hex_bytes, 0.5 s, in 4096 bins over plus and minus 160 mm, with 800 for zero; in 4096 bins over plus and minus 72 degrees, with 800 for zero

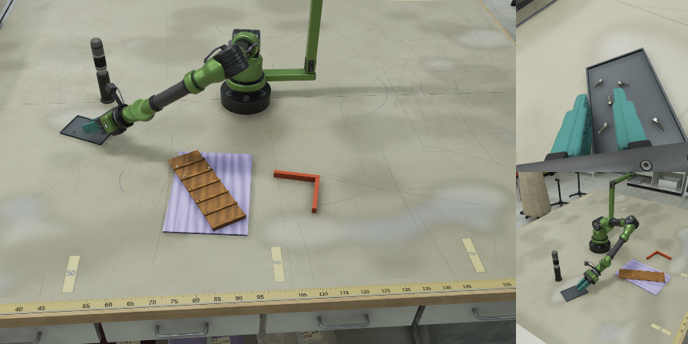R -486 1037 1299, -83 48 26, 39 18 91, 26. Camera 1079, 2 68 73, 100 -2 0

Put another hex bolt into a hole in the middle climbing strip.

83F8348DE8118466E4B8A
